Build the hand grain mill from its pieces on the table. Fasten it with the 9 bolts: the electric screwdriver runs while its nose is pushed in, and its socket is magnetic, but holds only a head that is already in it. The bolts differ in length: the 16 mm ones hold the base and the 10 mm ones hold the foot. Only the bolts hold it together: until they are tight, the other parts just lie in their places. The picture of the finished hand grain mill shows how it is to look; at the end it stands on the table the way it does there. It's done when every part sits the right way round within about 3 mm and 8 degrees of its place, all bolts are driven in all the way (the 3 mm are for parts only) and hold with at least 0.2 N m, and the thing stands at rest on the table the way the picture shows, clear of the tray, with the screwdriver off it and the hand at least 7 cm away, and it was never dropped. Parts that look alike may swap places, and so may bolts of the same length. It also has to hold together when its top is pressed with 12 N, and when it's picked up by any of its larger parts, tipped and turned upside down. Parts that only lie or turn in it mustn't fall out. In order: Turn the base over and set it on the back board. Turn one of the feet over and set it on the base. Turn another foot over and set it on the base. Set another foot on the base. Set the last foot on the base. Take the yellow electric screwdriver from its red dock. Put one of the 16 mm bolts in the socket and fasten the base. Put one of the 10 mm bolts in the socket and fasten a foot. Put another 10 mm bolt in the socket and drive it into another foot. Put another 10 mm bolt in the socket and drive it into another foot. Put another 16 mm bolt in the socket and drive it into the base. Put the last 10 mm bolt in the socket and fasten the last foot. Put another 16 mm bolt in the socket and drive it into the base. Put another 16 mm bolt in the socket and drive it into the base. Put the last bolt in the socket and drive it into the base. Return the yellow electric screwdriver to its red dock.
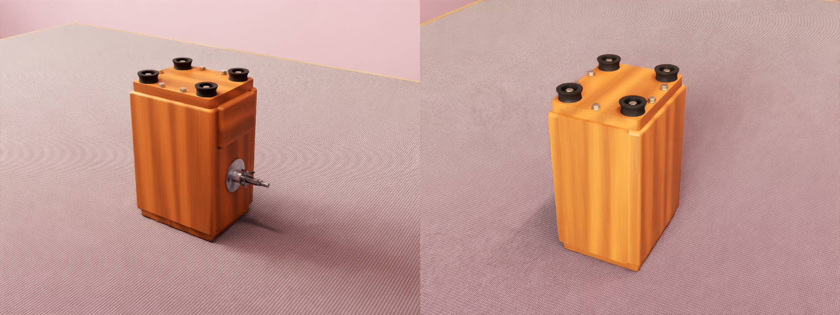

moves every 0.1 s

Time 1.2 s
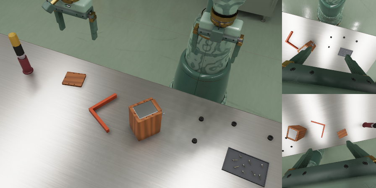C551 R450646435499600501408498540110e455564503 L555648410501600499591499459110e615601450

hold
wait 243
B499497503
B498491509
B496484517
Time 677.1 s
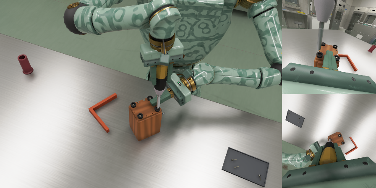C551 R516657391502599487403499476034e453628430 L510694398412522457456502590000e630684424

hold
hold
hold
hold
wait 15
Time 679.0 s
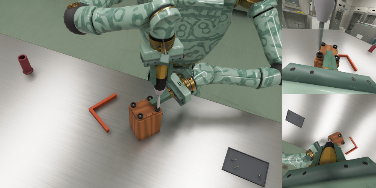C551 R516657391502599487403499476034e453628430 L510694398412522457456502590000e630684424

hold
hold
hold
R499500500
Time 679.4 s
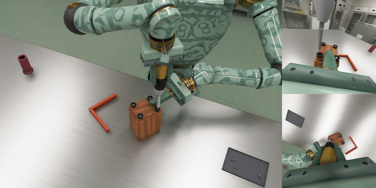C551 R516657391502599487403499476034e453628430 L510694398412522457456502590000e630684424

R499501502
R498503503
R499505502
R499505501
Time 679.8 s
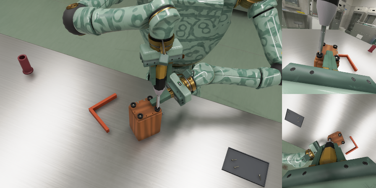C551 R515659392502599487403499476034e452629430 L510694398412522457456502590000e630684424

R499504499
R499502499
R499502499
R499502499
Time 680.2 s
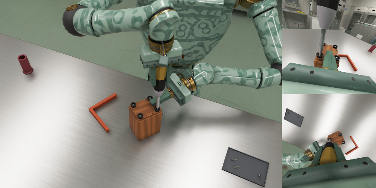C551 R515660392502599487403499476034e452630430 L510694398412522457456502590000e630684424

R499502499
hold
R500502498
hold
hold
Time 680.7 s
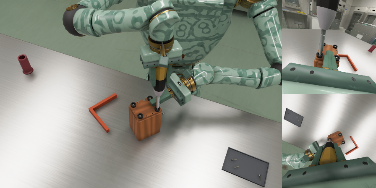C551 R515660392502599488403499476034e452630430 L510694398412522457456502590000e630684424

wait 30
R499500498
hold
R499500498
R500499498
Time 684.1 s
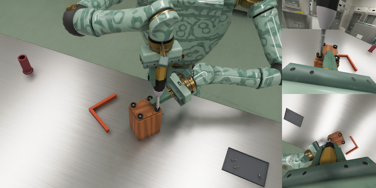C551 R515660392502599488403499476034e452630430 L510694398412522457456502590000e630684424

hold
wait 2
R499500499
hold
R499501499
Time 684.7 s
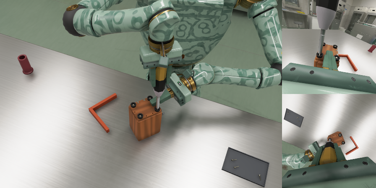C551 R515661392502599487403499476034e452630430 L510694398412522457456502590000e630684424

hold
R499501499
hold
hold
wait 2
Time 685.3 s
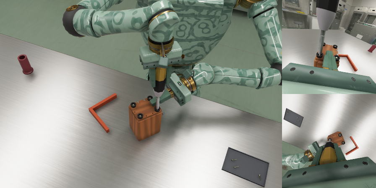C551 R515661392502599487403499476034e452631430 L510694398412522457456502590000e630684424

hold
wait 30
R500500499
hold
hold
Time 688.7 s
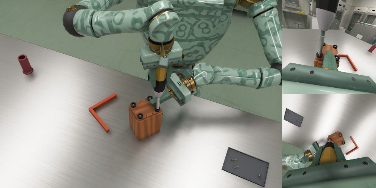C551 R515661392502599487403499476034e452631430 L510694398412522457456502590000e630684424

R500500499
hold
R500501499
R499501499
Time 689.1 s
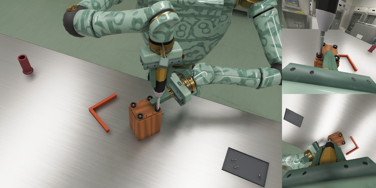C551 R516662392502599487403499476034e452631430 L510694398412522457456502590000e630684424

R499501499
R499501499
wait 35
R498501499
R497501499
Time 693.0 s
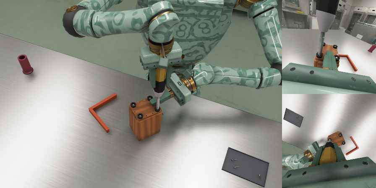C551 R515662392502599487403499476034e452631430 L510694398412522457456502590000e630684424

R497501499
hold
hold
hold
R499500497
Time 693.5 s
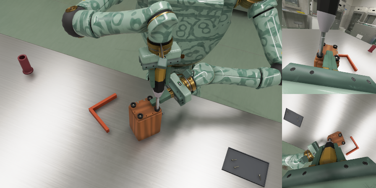C551 R515662392503599487403499476034e451632430 L510694398412522457456502590000e630684424

hold
R500500499
hold
hold
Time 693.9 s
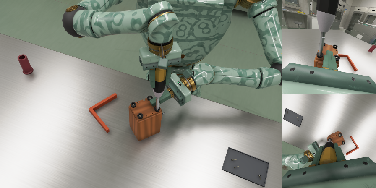C551 R515662392502599488403499476034e452631430 L510694398412522457456502590000e630684424

hold
hold
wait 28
R499501499
R499502499
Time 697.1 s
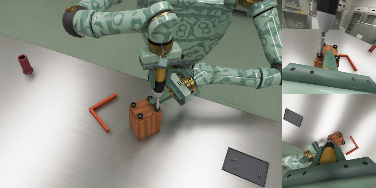C551 R515662392502599487403499476034e452631430 L510694398412522457456502590000e630684424

R499504499
hold
R499504499
hold
